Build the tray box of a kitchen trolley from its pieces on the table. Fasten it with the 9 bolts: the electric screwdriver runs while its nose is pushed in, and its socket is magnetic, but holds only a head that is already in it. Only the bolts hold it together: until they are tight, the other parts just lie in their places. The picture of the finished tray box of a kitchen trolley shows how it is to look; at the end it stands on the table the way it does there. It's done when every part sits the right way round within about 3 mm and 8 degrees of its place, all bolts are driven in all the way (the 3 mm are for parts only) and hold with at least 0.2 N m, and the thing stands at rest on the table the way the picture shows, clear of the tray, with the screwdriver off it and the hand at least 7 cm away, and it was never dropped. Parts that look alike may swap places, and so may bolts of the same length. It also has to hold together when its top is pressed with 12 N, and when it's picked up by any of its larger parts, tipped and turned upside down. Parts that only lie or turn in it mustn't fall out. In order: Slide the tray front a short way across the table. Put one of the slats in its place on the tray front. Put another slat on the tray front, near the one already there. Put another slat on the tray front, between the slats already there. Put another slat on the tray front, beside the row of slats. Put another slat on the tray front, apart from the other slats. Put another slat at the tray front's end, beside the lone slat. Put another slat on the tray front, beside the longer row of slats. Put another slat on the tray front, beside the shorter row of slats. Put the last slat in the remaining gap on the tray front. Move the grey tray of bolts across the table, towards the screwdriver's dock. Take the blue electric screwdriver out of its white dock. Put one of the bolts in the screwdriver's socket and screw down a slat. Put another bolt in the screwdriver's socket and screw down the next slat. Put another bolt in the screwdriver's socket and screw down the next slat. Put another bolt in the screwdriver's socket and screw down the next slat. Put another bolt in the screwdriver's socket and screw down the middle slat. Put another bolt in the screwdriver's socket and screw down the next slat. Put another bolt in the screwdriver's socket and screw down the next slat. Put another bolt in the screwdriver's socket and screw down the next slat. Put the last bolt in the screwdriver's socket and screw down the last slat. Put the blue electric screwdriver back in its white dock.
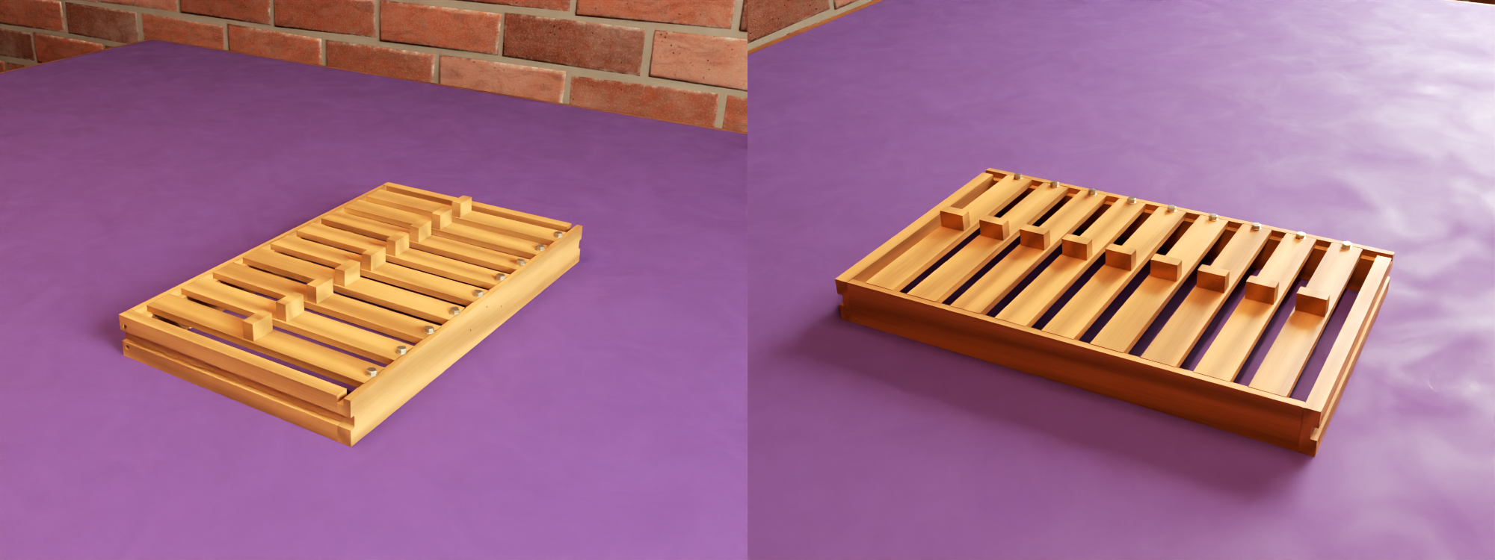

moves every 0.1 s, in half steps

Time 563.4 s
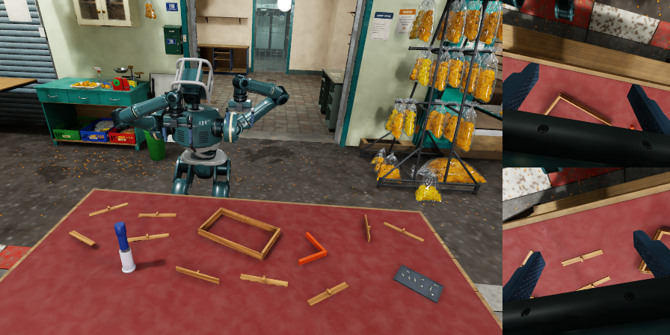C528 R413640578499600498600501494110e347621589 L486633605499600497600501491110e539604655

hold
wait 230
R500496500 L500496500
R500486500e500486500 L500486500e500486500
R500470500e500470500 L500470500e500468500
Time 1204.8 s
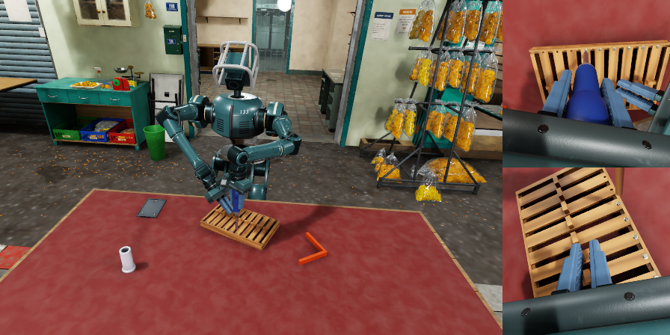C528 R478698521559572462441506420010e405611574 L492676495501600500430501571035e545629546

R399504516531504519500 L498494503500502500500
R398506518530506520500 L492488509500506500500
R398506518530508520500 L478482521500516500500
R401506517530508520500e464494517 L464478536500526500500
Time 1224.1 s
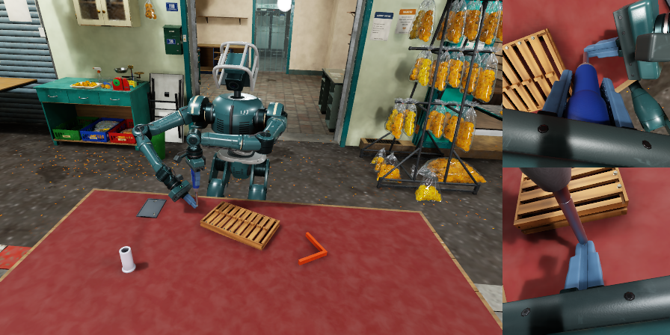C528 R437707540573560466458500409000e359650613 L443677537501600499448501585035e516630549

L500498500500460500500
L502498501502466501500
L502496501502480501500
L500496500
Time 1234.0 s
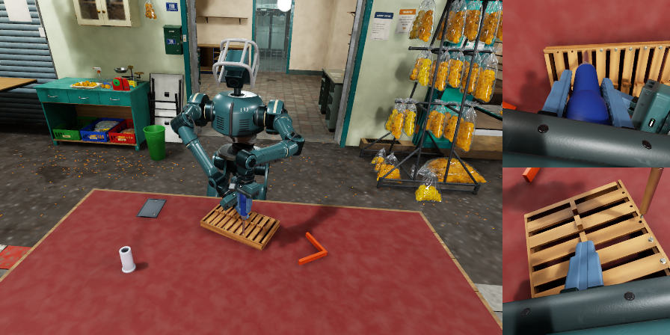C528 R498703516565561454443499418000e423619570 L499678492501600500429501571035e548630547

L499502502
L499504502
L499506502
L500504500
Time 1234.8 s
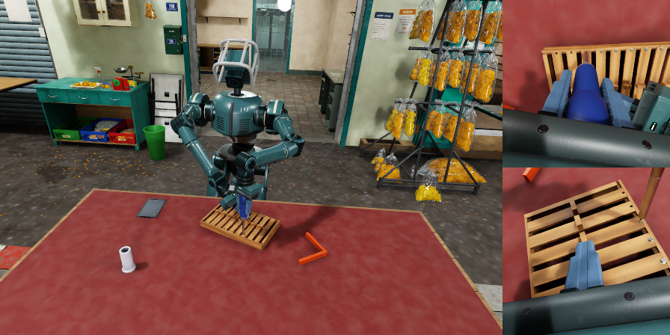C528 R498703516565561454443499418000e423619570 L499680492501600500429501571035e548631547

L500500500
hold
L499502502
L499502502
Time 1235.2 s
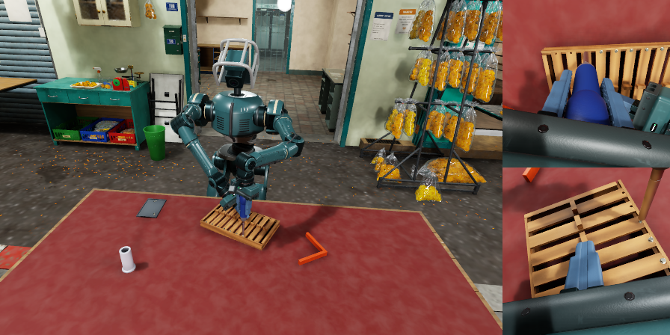C528 R498703516565561454443499418000e423619570 L499681492501600500429501571035e548631547

L502502501
L502502501
L500502500
L500502500
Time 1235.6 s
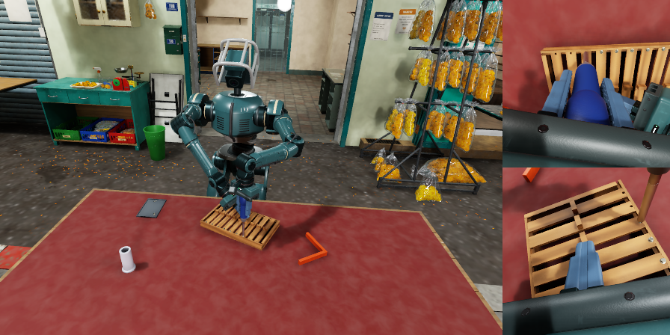C528 R498703516565561454443499418000e423619570 L499681492501600500429501571035e548631547

L500502500
L500502500
L500504500
L500498500
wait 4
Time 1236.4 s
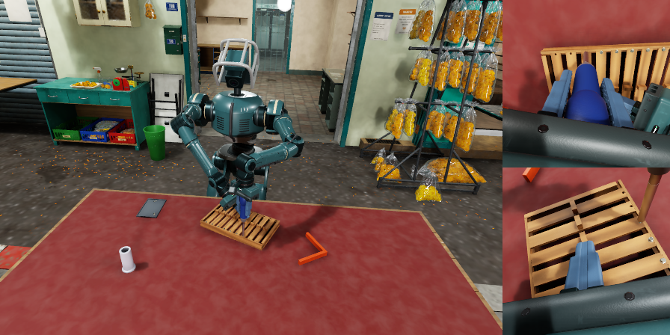C528 R498703516565561454443499418000e423619570 L499682492501600500429501571035e548631547

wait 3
L504500498
L505502496
L502502497
L497502501
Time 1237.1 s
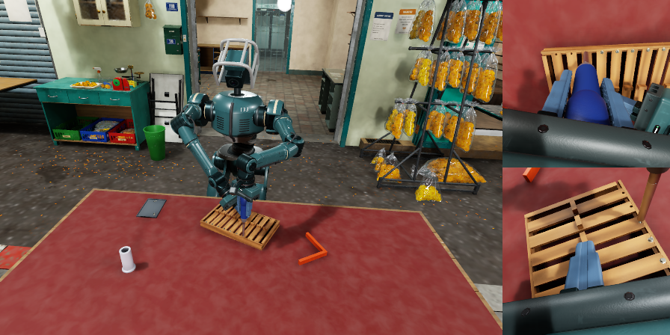C528 R498703516565561454443499418000e423619570 L499681491500600501429500571035e548631547

L495502504
L494502505
L497502501
L499500497
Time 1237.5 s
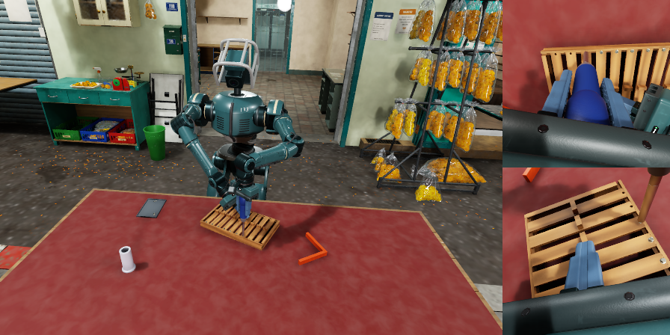C528 R498703516565561454443499418000e423619570 L499682492502600499429502571035e548631547

L503502495
L506502495
L506502499
L503502502
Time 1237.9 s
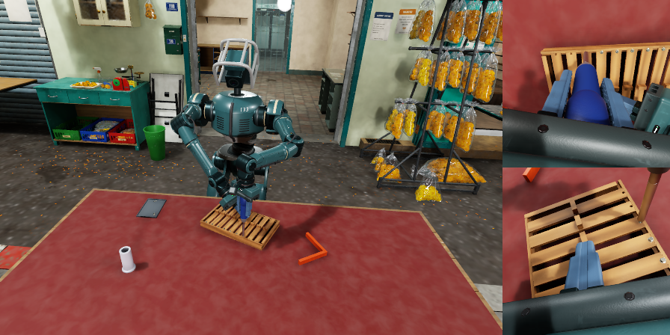C528 R498703516565561454443499418000e423619570 L499681491500600501429500571035e548631547

L498502506
L494502505
L498502503
L500502500
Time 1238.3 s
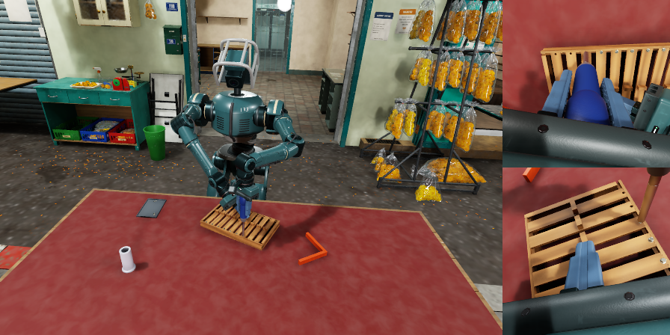C528 R498703516565561454443499418000e423619570 L499682492502600499429502570035e549632547

L503502499
hold
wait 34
L500504500
L500508500
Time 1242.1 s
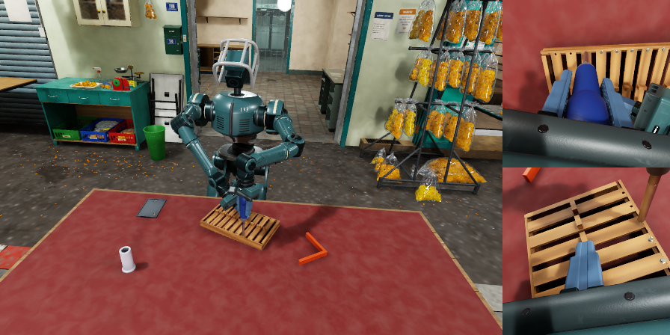C528 R498703516565561454443499418000e423619570 L499682492501600499429501571035e549632547

L500512500
L500514500
L500514500
hold
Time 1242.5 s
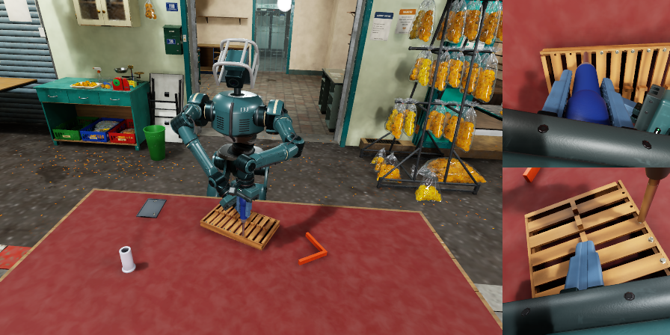C528 R498703516565561454443499418000e423619570 L499683492501600499429501571035e548632547

L500514500
hold
L500514500
L500516500
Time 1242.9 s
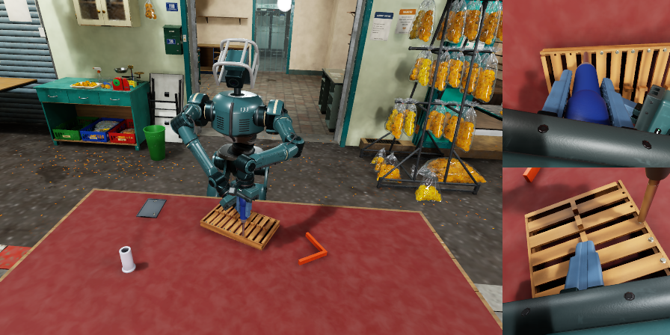C528 R498703516565561454443499418000e423619570 L499683492501600499429501571035e548632547

hold
hold
hold
hold
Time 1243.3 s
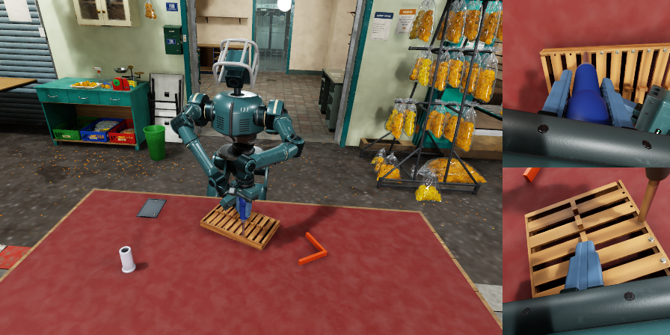C528 R498703516565561454443499418000e423619570 L499683492501600499429501571035e548632547

L500516500
hold
hold
hold
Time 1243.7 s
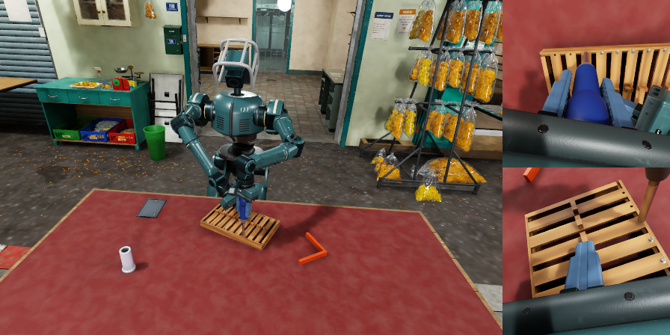C528 R498703516565561454443499418000e423619570 L499683492501600499429501571035e548632547

hold
L500516500
hold
hold
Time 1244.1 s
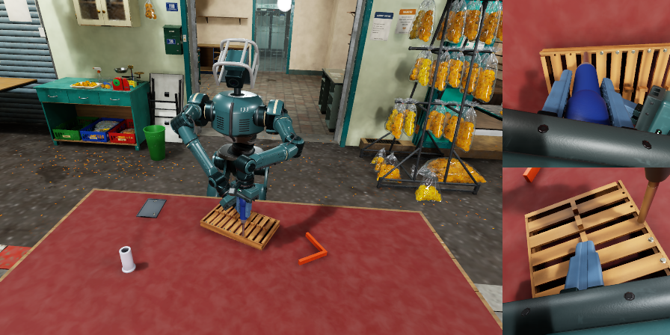C528 R498703516565561454443499418000e423619570 L499683492501600499429501571035e548632547

hold
L500516500
hold
hold
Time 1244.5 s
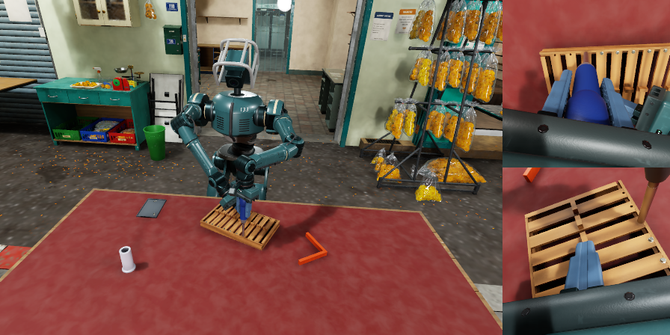C528 R498703516565561454443499418000e423619570 L499683492501600499429501571035e548632547

hold
L500516500
hold
hold
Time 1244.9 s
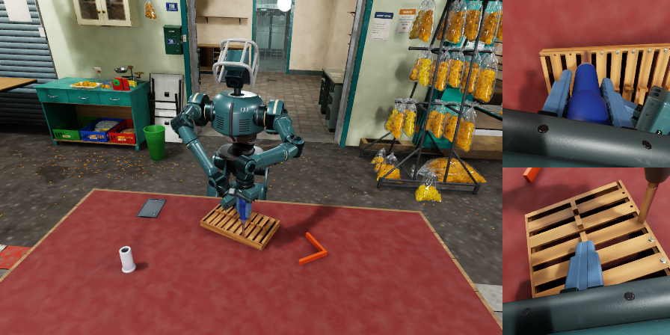C528 R498703516565561454443499418000e423619570 L499683492501600499429501571035e548632547

L500516500
hold
hold
L500516500
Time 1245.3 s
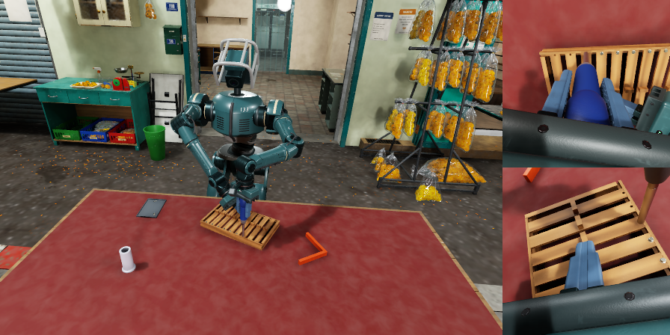C528 R498703516565561454443499418000e423619570 L499684492501600499429501571035e548632547

hold
hold
hold
hold
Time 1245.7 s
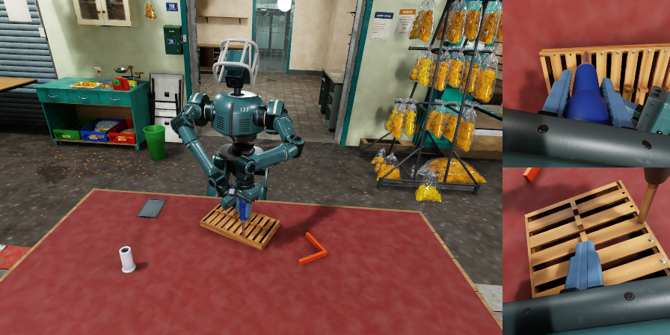C528 R498703516565561454443499418000e423619570 L499684492501600499429501571035e548633547

L500516500
hold
hold
hold
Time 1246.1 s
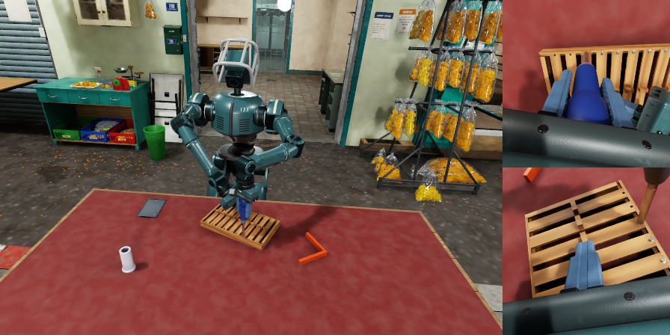C528 R498703516565561454443499418000e423619570 L499684492501600499429501570035e548633547

hold
hold
hold
hold
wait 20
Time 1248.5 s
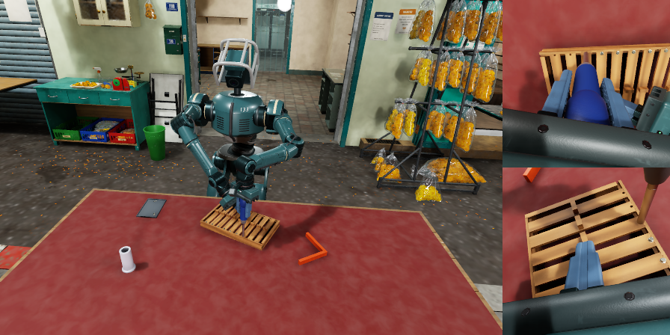C528 R498703516565561454443499418000e423619570 L499684492501600499429501570035e548633547

hold
hold
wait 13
R501508498 L500512500
R501516498 L500506500
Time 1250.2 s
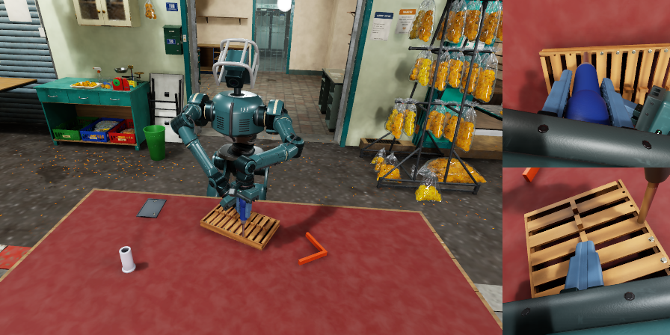C528 R498704516565561454443499418000e423619570 L499684492501600499429501571035e548633547

R500518500e491522499 L500502500
R498512499 L499498502
R498512499500500500500 L500496500
L500494500
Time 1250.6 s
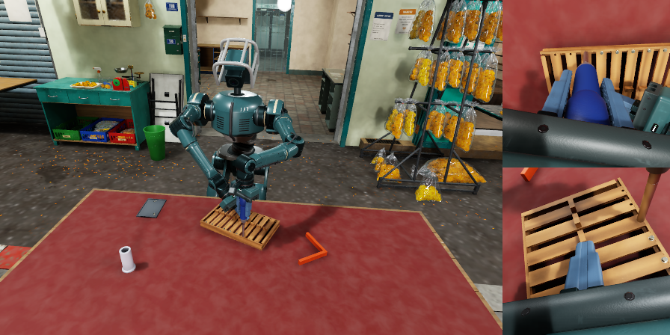C528 R498705515565560453443499418000e421622570 L499683492501600499429501571035e548632547

L500492500
L500488500
L500482500
R499510504 L500478500
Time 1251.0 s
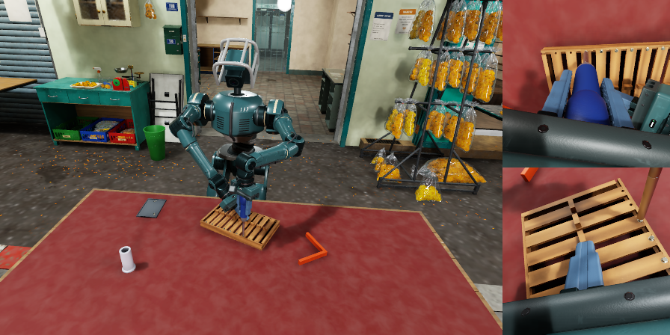C528 R498705515565560453443499418000e421623570 L499680492501600500429501571035e548631547

R499506504 L500476500
R501498503 L501472498
R501492503 L500480500
R501484503 L500490500
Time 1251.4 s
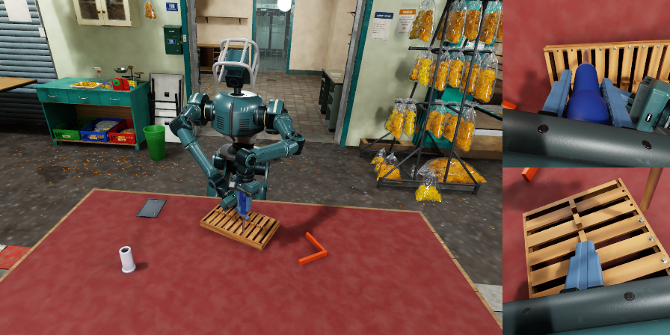C528 R498704516565561454443499418000e421621570 L499676492501600500429501571035e548629547

R490480508506502499500
R475476512514506497514
R449480518525510495509 L494494505500504500500
R428490528536514493500 L488488511500508500500
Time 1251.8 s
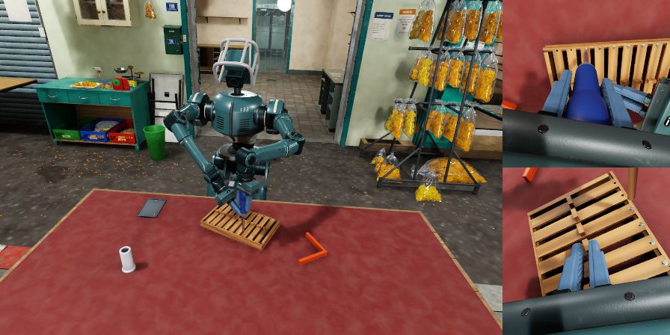C528 R491699519564565459438512422008e415616571 L499675493501600500430501572035e548629547

R413496535543520493500 L473480522500516500500
R408498539545522494500 L459478532500526500500
R404500541547522495500 L445482545500536500500
R400502541548524497500 L433492556501540498500
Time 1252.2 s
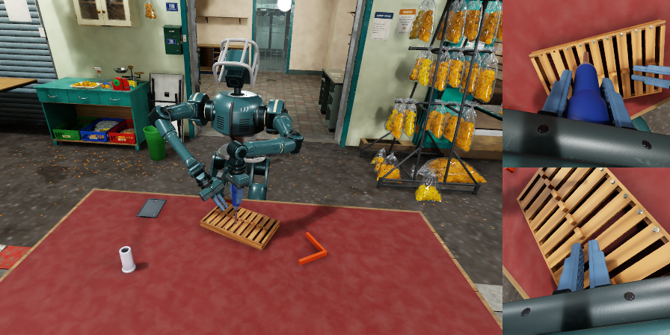C528 R471697527561574472428538442008e396613576 L489672500501600500447501585035e546627546

R400504541547526498500 L425496560501544498500
R399504542546528500500 L425498560500546500500
R399502542547528503500 L425498560500546500500
R401500542545528504500e451486537 L424498562500546500500
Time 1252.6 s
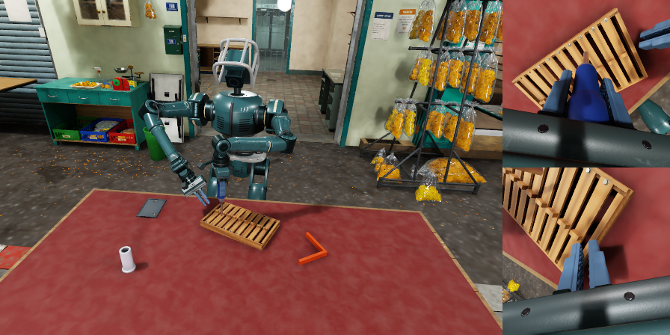C528 R450697534557581487419552474008e383610583 L473672512502600499479501598035e539627546

R401500542544530506500e447498542 L423498564502546501500
R399504542545532509500e446506543 L424498565502546501500e452496503
R399504542544532510500e449512543 L426498563500546500500
R400504541543532512500e452516542 L425500560500546500500
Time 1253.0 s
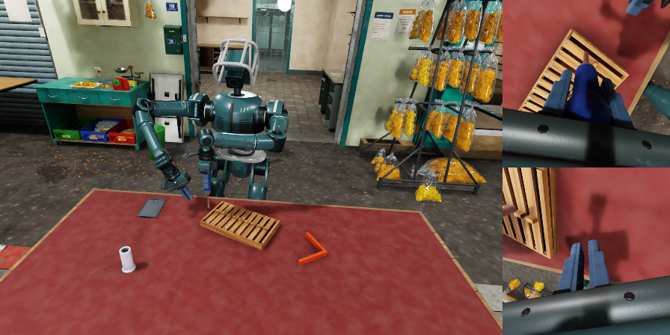C528 R429697542550586501414550510008e372610593 L456672525502600499513501599035e528627546

R400504541541532514500e456520543 L432504558500542500500
R401504542540532515500e460522541 L441506552500536500500
R403502543539532517500e465524541 L457506538502528501500
R401502542537534520500e469524539 L471506524502518501500
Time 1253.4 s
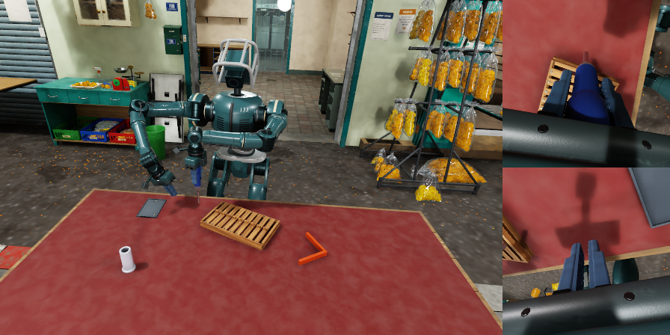C528 R409697550542589516416532543008e363615602 L445673534501600499537500593035e517627548

R404508538536534522500e472530534 L486504510500508500500
R408512536534532521500e478532529
R419526534528528519500
R433536527523522516500
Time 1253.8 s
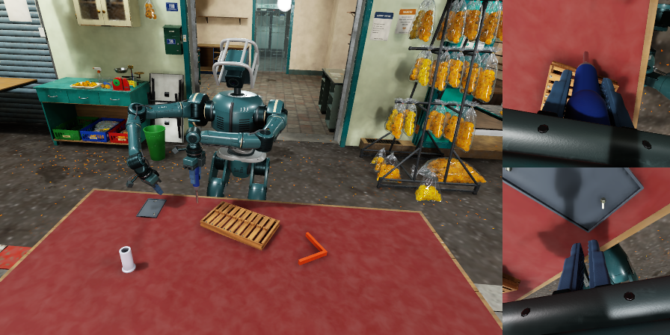C528 R391701557534590528426508566008e358621609 L443674535501600499539500592035e515627549

R454538517515514510500
R476540510508508506500e503526495
R491530503 Le501502498
R497518501501500503500e500520500
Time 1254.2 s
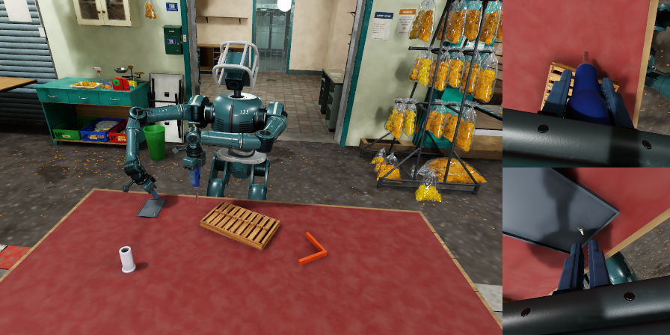C528 R386708558533589531429501571008e358625608 L443674535501600499539500592035e515628549

Le503494499
R500502500e500506500
Le503494499
Re499506502
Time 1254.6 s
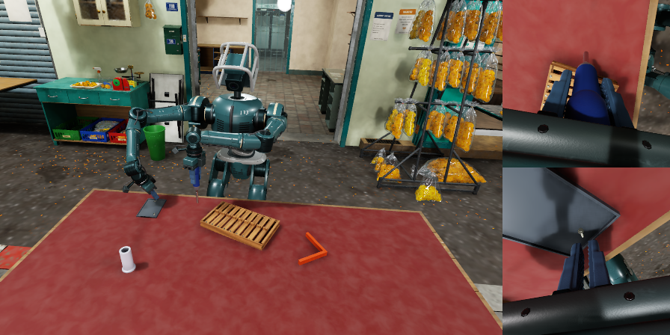C528 R386709558532590531429501570008e358626608 L443673535501600499539500592035e515628549

R501498498
hold
hold
hold
hold
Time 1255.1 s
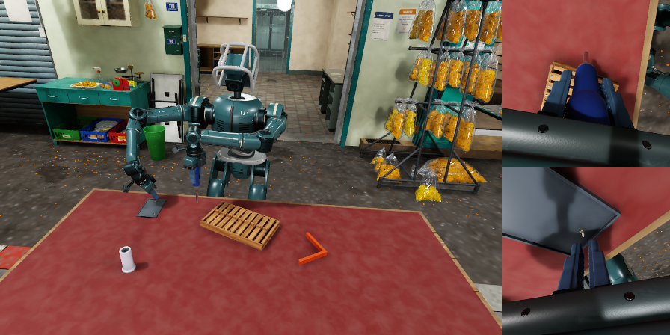C528 R386709558532590531429501570008e358627608 L443674535501600499539500592035e515628549

hold
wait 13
R500504500
R500508500
R500508500e499514502 L499498502
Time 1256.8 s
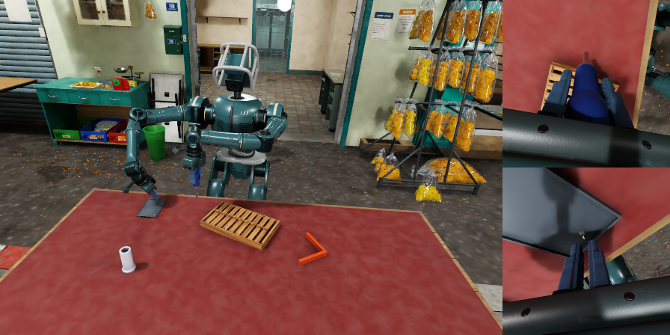C528 R386710558532590531429501570008e358627608 L443674535501600499539500592035e515628549

R500508500
R500508500
R501506498
R500508500
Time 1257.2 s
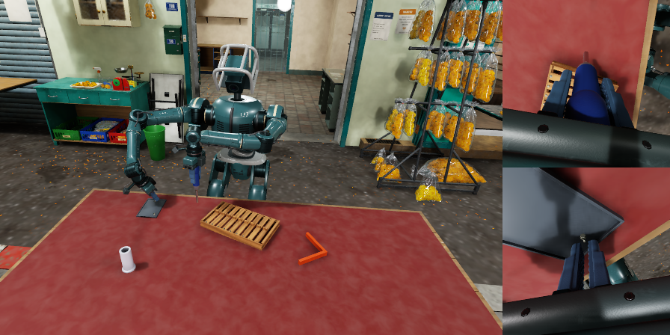C528 R386712558532590531429501570008e358629608 L443674535501600499539500592035e515629549

R500506500
R500504500
R500504500
R500506500
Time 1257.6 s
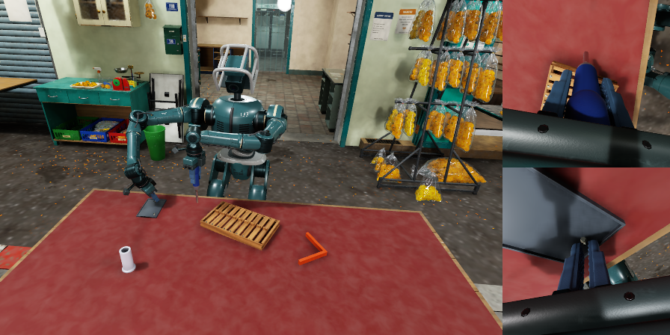C528 R386713558532590531429501570008e358630607 L443674535501600499539500592035e515629549

hold
R500500500
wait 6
R500500500500500500492
hold
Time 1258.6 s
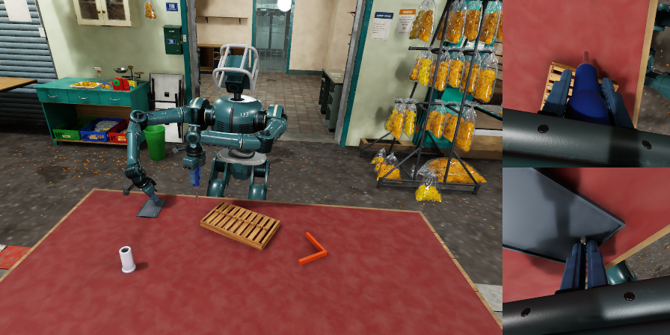C528 R386713558532590531429501570003e358630607 L443674535501600499539500592035e515629549

hold
hold
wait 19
R500494500
R500484500e493502510
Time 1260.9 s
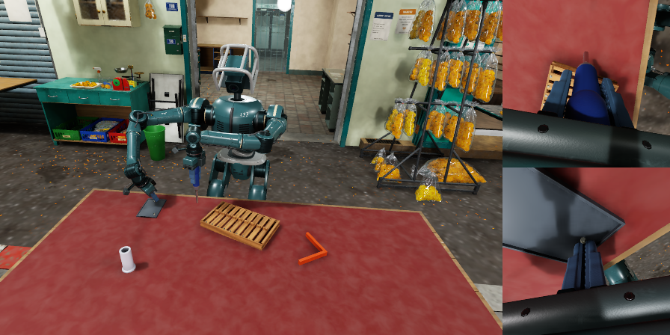C528 R386712558532590531429501570002e358629607 L443674535501600499539500592035e515629549

R503464499497496498500
R509450497493490493500
R521444490486482485500
R535446485477472480500
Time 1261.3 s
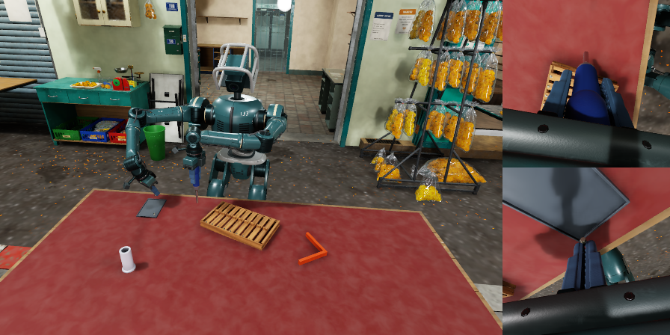C528 R389701557536589527423512562002e356627611 L443674535501600499539500592035e515629549

R544462482468464476500
R551478479460458473500
R553490478456454472500
R553496478455454474500
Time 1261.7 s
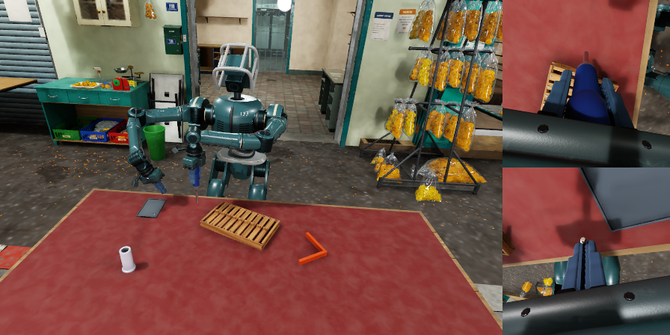C528 R399697554546588514413541527002e354628615 L443674535501600499539500592035e515629549

R553500478454456476500
R555500477451458479500
R555498477449458482500
R551496479448458484500
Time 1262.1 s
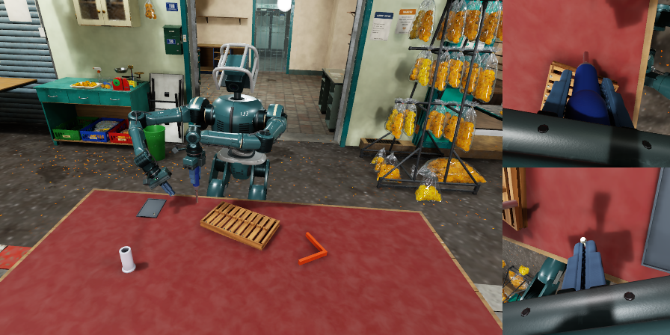C528 R410697550557582500419555481002e354633617 L443674535501600499539500592035e515629549

R549496478444460486500
R551496479443462488500
R553498478442462492500
R553498478441464494500
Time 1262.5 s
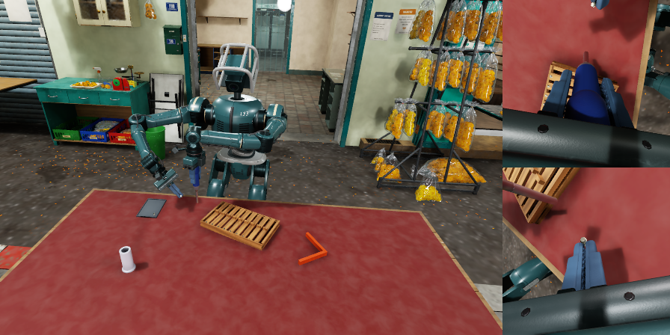C528 R420697547565574484435544438002e353638618 L443674535501600499539500592035e515629549

R553500476440466496500
R550504476441468498500
R548516479444472501500
R544526482453478502500e511534488
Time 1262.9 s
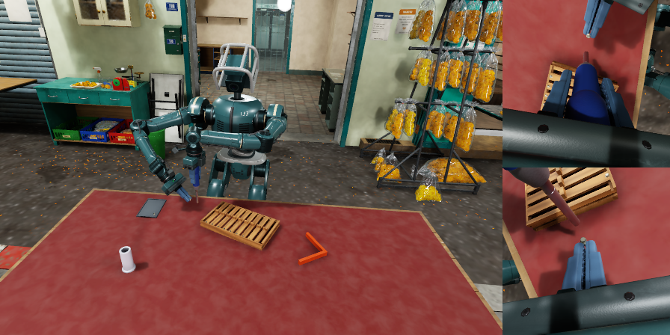C528 R430701543571564470452512413002e355645617 L443674535501600499539500592035e515629549

R540532484466484501500
R532532485478490500500
R524520490490496500500
R516510494
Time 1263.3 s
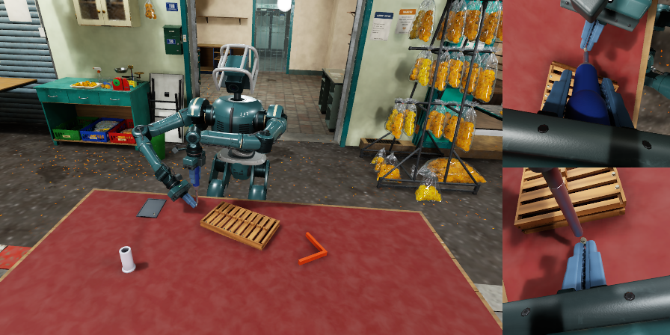C528 R436706540573560466458500409002e358651614 L443674535501600499539500592035e515629549

R507504497
hold
R500500500500500500500
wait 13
L497500498
